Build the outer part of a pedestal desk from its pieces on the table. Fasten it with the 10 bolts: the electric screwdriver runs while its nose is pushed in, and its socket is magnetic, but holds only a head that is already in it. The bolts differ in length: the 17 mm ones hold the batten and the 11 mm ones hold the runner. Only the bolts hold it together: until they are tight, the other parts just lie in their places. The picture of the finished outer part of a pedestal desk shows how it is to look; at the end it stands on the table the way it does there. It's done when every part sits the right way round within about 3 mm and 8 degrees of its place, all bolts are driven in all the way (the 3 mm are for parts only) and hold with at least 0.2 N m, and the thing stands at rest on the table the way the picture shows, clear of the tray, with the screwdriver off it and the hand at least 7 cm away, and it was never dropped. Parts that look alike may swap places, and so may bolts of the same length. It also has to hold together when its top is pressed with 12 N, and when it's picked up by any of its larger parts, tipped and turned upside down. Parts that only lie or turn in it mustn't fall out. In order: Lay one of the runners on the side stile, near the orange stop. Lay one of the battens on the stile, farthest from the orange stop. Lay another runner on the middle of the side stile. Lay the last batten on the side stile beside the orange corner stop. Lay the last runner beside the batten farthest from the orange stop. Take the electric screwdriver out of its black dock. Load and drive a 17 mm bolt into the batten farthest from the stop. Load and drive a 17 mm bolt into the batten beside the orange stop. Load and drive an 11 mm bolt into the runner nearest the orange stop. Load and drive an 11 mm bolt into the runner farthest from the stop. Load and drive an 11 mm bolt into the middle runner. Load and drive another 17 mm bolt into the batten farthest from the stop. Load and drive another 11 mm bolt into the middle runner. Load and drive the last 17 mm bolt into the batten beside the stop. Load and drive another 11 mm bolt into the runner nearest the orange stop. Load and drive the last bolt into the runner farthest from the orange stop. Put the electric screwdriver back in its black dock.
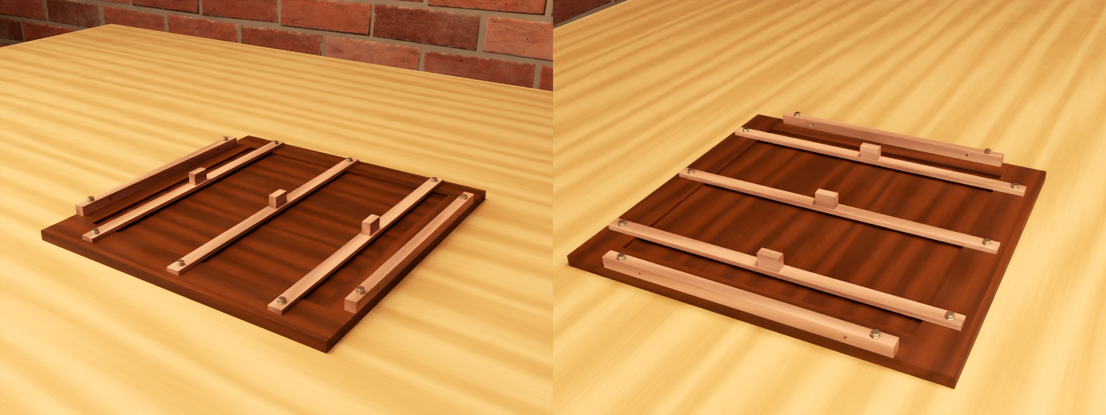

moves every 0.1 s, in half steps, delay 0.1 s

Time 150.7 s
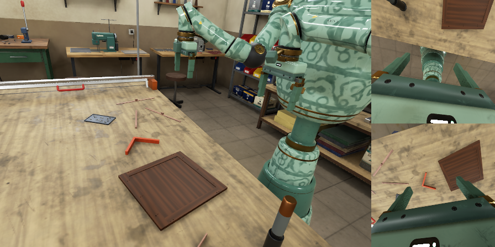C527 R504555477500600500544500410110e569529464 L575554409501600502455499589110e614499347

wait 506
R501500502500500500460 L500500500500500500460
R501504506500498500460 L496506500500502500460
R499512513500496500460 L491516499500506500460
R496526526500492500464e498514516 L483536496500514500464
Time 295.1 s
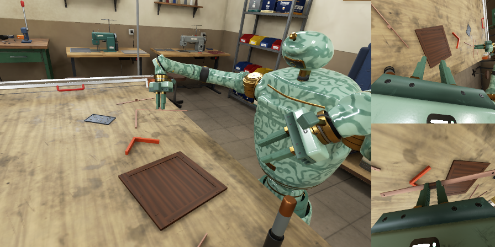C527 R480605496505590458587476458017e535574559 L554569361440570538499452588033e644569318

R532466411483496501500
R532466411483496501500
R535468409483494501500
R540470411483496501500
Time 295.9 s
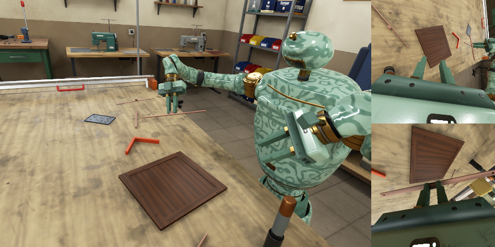C527 R496592456507578438590468470017e526577547 L554569361440570538499452588033e644569318

R542472415481496502500
R540472416482496503500
R540472416484498503500
R539470414484498503500
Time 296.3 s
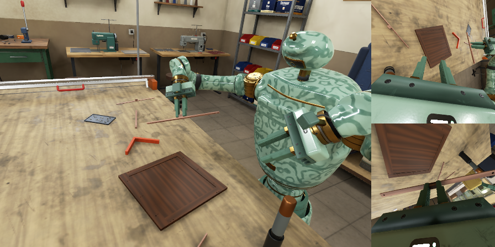C527 R505586437508570429591466477017e521580538 L554569361440570538499452588033e644569318

R539468414484496503500
R538468421484498503500
R534472427486498502500
R529480440487498501500
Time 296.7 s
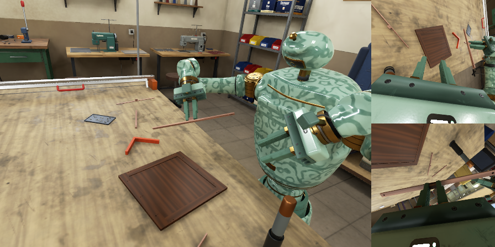C527 R514580419509561421592465483017e517581524 L554569361440570538499452588033e644569318

R522486454489500500500
R515488470494500501500
R511492480496500502500
R504494490
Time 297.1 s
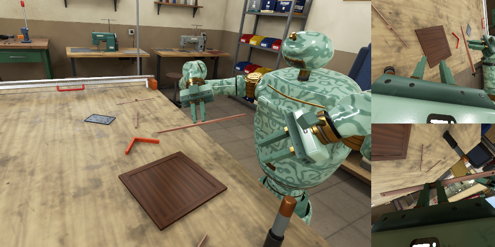C527 R519576408510555417592464486017e515582516 L554569361440570538499452588033e644569318

hold
hold
hold
hold
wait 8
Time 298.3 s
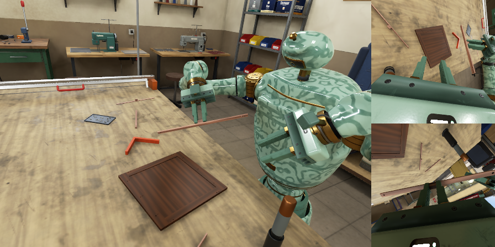C527 R519576406509555417592464487017e515582514 L554569361440570538499452588033e644569318

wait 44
R501502502501500497500
R495508504505504491500
R489518509511512485500
R480530515520522474500
R473542522526530465500
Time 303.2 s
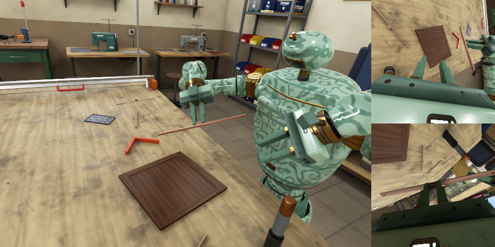C527 R518578407509558419589459481017e515581515 L554569361440570538499452588033e644569318

R467552525531536461500
R465556526533542460500 L501500502
R465556526534546462500
R466554527533546464500
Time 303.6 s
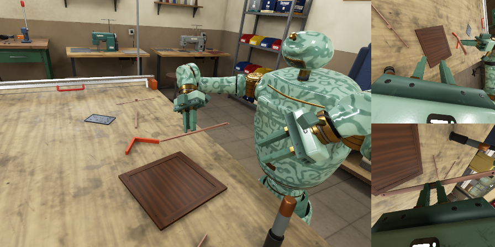C527 R511589412508572431565444449017e514577516 L554569361440570538499452588033e644569318

R464554528533548466500
R462556529532552469500
R461558532532554473500
R461558532531554476500
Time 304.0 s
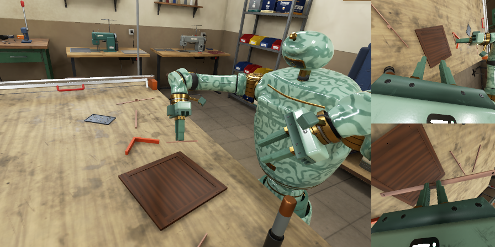C527 R504601419506585448525449418017e514572515 L554570361440570538499452588033e644569318

R463556531532556478500
R465554530532556482500
R467552529531558485500
R466554527529560487500
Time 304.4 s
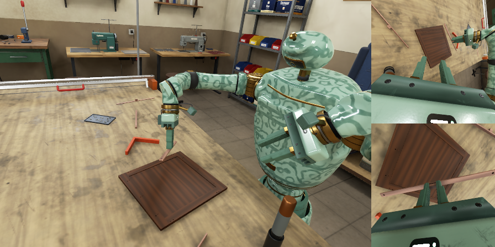C527 R495614425504595468480470407017e513570511 L554570361440570538499452588033e644569318

R467556525529560492500
R468556522529558496500
R476556519528554499500
R484552518522544500500
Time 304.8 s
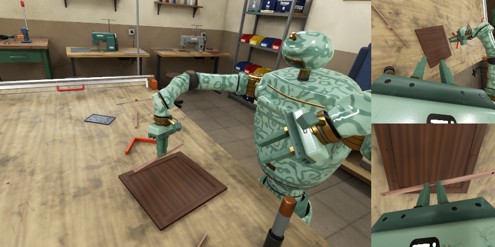C527 R488626430502599489439492421017e513569503 L554570361440570538499452588033e644569318

R490546513512526502500
R497538508504512500500
R499526503
R499514498
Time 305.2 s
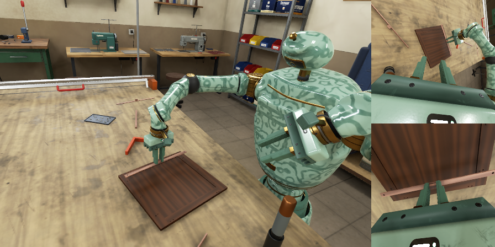C527 R486637433501600500422501437017e513571498 L553570361440570538499452588033e644569318

hold
R502500499
hold
hold
hold
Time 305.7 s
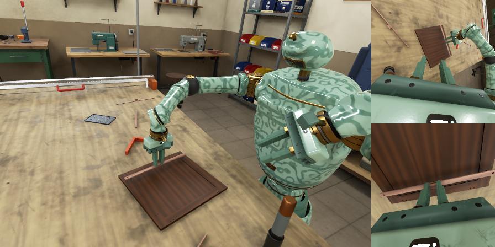C527 R485639433501600500422500437017e513573498 L554570361440570538499452588033e644569318

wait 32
R500506500
R498512501
R499514503498500501500
R501512502
R503510501
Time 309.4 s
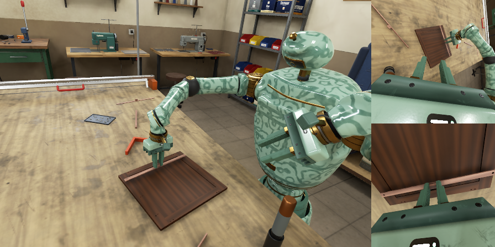C527 R485641433501600499422500437017e513574498 L553570361440570538499452588033e644569318

R502506499
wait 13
R500502500
hold
hold
hold
hold
hold
hold
hold
hold
hold
hold
hold
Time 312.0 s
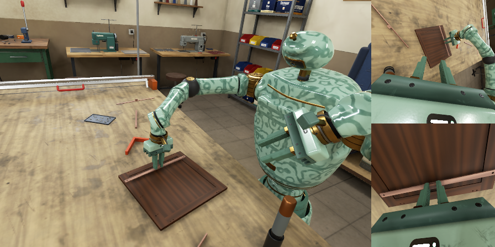C527 R485643433501600499423500437017e514575498 L554569361440570538499452588033e644569318

hold
hold
hold
hold
hold
hold
hold
hold
hold
hold
hold
hold
hold
hold
hold
hold
hold
hold
hold
hold
R502502499
R503504501
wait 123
R500502500500498500515
R500502500500498500513
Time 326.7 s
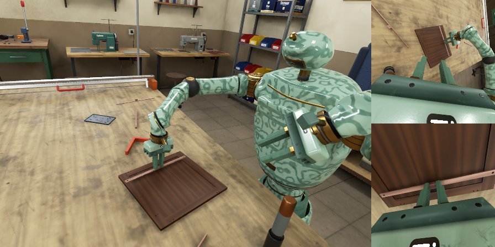C527 R485643433500600499422500437017e513575498 L554570361440570538499452588033e644569318

hold
hold
R500494500
R501486502
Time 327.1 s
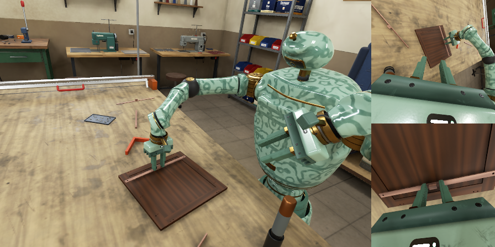C527 R485643433501600499423500436030e514575498 L554570361440570538499452588033e644569318

R501474502
R501458502
R503446501
R501446502
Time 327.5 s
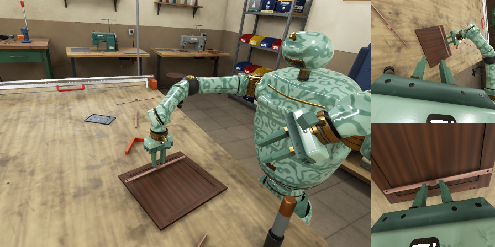C527 R485638433500600499423500436030e513572499 L554570361440570538499452588033e644569318

R501456502
R502470499
R502482499
R502492499
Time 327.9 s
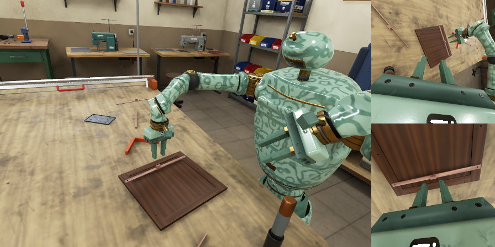C527 R485629433500600499423500436030e513567500 L554570361440570538499452588033e644569318

hold
hold
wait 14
B500502498
B499511490
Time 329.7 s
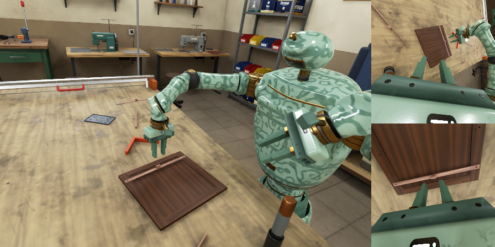C527 R486628433501600499423500436030e513567500 L554570361440570538499452588033e644569318

B497523477
B496534466
B495541461
B495541460
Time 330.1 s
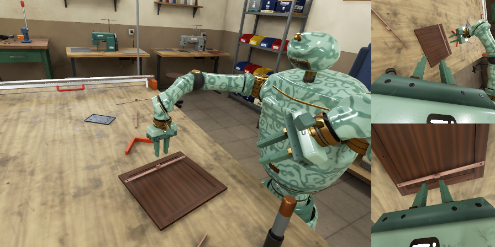C527 R489628435500600499419500441030e521567500 L552569360442570542505452588033e640569310

B496536464
B497528473
B498515486
hold
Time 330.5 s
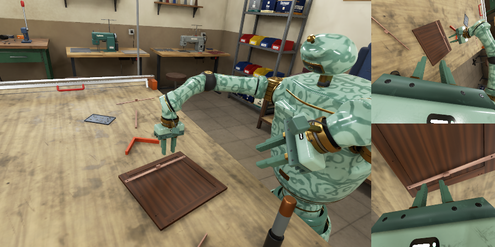C527 R495628438500600499413500450030e533567499 L550570356447570548514452587033e632569298

hold
hold
hold
hold
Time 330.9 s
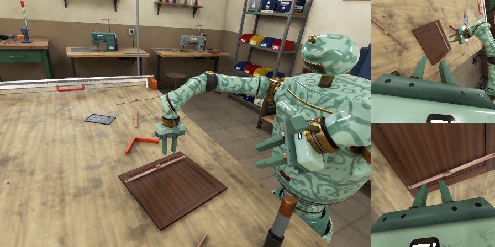C527 R496628438500600499413500451030e534567499 L550570356447570548514452587033e632569297

hold
hold
hold
hold
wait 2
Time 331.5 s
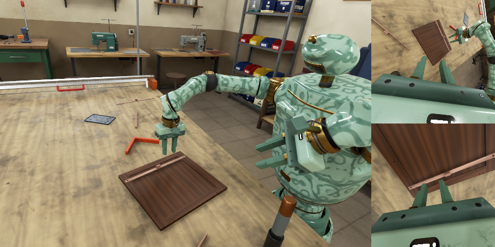C527 R496628438500600499413500451030e534567499 L550570356447570548514452587033e632569297

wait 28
R501498506 L500504496
R503496516 L497512488497498499492
R504494535 L490526472494496496500
R504494555 L484542457489496494500
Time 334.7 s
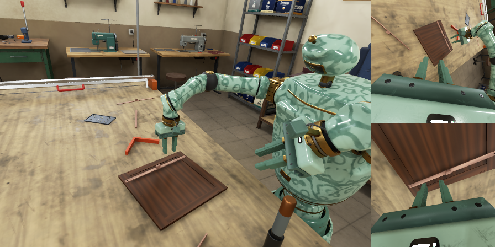C527 R496627441500600499413500451030e535566501 L549572354447571546513453587025e632570297

R505494572 L481554441486494493500
R507492584 L481562430485494491500
R508490590 L481566424485492489500
R509492592 L478566427483492490500
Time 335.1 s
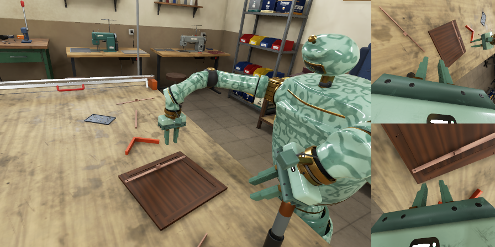C527 R497626457500600499413499451030e538566514 L545584340450579537507461592025e634572297

R507492593 L477566425483492492500
R506492591 L480566422483492492500
R506490591 L480566422483492490500
R509488594 L478566427483492490500
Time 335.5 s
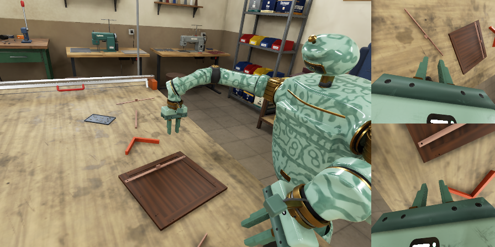C527 R498624477500600499413499450030e545565530 L540599323455586525499472596025e633575297

R509488594 L475566430483492492500
R510490589 L475562430483492492500
R508490581 L475562430482492493500
R509492572 L476564432482492493500
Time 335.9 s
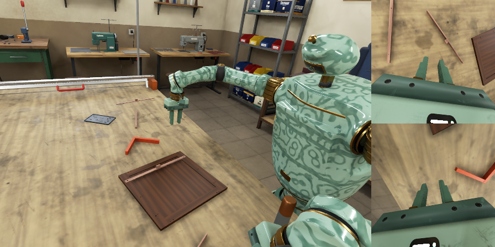C527 R500622497500600499413499450030e554566543 L535613308460591512492484598025e628579299

R507492562 L479564435483492492500
R503494549 L483560440486494493500
R501498534 L487552453487496495500
R502500521 L490544472490496498500
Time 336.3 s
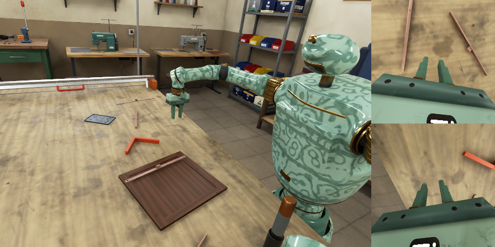C527 R501621509500600499413499450030e561566549 L531627294466594500487495599025e622584302

R500500511 L495532487
L497520499
L498510501
hold
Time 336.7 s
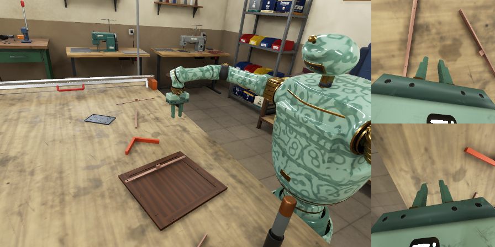C527 R501621511500600499413500451030e562566550 L529634291466594497486498599025e620587303

hold
L501498502
hold
L503498501499500498500
hold
L500498500
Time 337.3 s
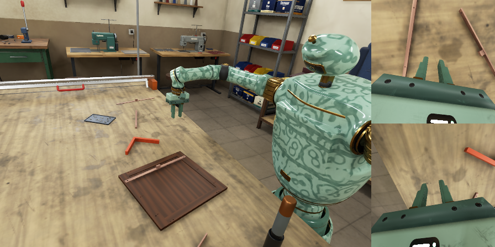C527 R501621511500600499413500451030e561566550 L529634292467594497486498599025e620587303

hold
hold
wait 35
L502500499
L502502490
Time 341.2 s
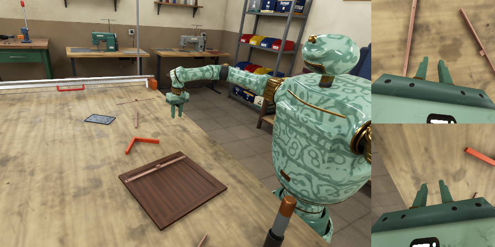C527 R501621511500600499413500451030e561566550 L529634291467594497486499599025e619587303

L502504480
L505508465
L510512452500498500500
L511516445
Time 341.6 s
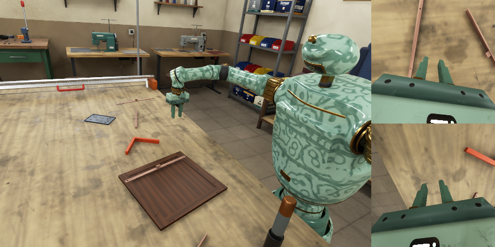C527 R501621511500600499413500451030e561566550 L530636286467594497486498599025e619587303

L507518445
L505518450
L505518461
L503522477
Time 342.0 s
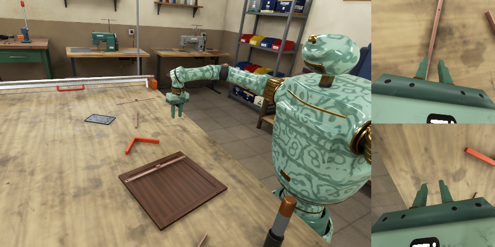C527 R501621511500600499413500451030e561566550 L531640274467594497485498599025e617588305

L501526493
L500520500
L502512499
hold
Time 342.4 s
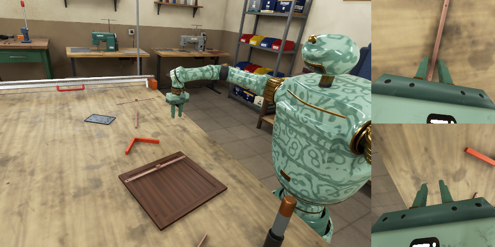C527 R501621511500600499413500451030e561566550 L532645272467594497485498599025e615590306

L500500500
hold
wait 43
L501500502501500502474
R503496497500496500500
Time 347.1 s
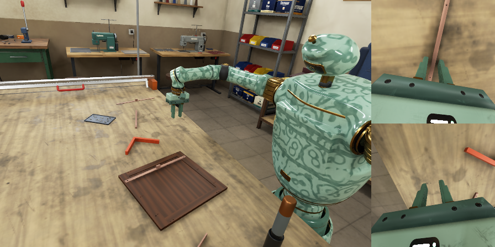C527 R501621511500600499413500451030e561566550 L532645272467594497485498599025e615590306

R503494488497490499500
R505488470494480496500
R508480453491468495496 L502498499
R509470435488456497500 L502490499
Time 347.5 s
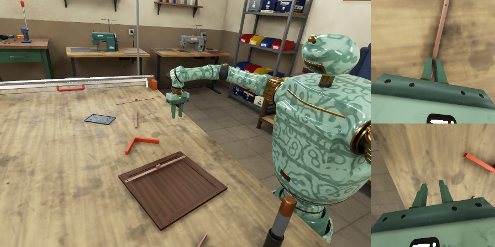C527 R501620508502600497417500444030e560566549 L532645273466594497485498599008e616590306

R512462421483446496500 L502478499
R513460412481442495500 L502460504498504501500
R512460410479440496500 L498440512496510502500
R512460406476440499500 L495426528493526505500
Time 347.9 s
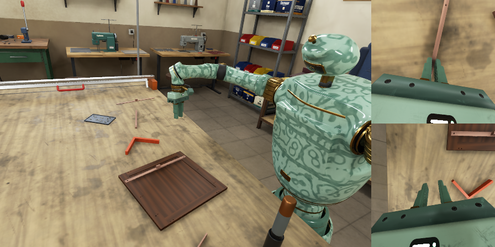C527 R503612492508599488445494417026e555564544 L532641273466594497486499599008e617589305

R514462405475440502500 L491420550491542508500e522474484
R514462405476440504500 L488424568487550510500
R512462406474442505500 L489436581485554511500
R510460407473444507500 L487444588483554512500
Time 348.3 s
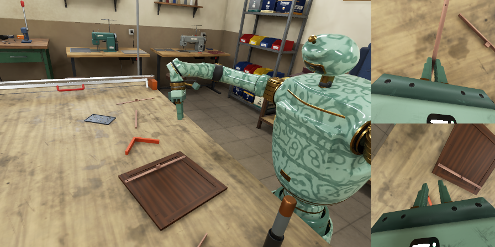C527 R506604471516596476488477403026e548564534 L530624283461592499513507599008e621584302

R509458409472444510500 L484448591483554512500
R512456410470444511500 L483450592482552514500
R514456411468444511500 L481452593480552515500
R515456413469446513500 L483454592480552515500
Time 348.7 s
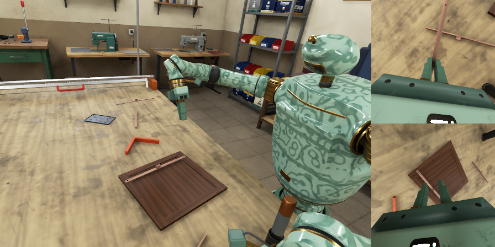C527 R508595451523590464530458414026e541564523 L527613302453588504549523584008e624582301

R515456413468448516500 L485454593478550516500
R515456413467450519500 L487454592477548516500
R516454410465450519500 L488452594477548518500
R514458411465452519500 L487450592476548519500
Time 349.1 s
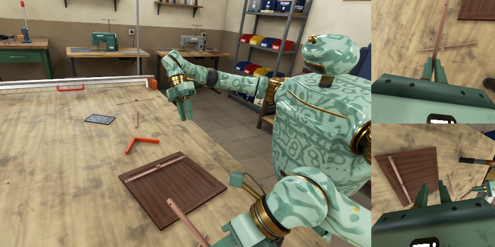C527 R511586432530583454565447446026e536565509 L523603322445583508572542555008e620582302

R514462416465456519500 L487452586473546518500
R513468423469462520500 L488452585473546518500
R510476433473468518500 L487450588472546521500
R511488445478476514500 L487448588470544521500
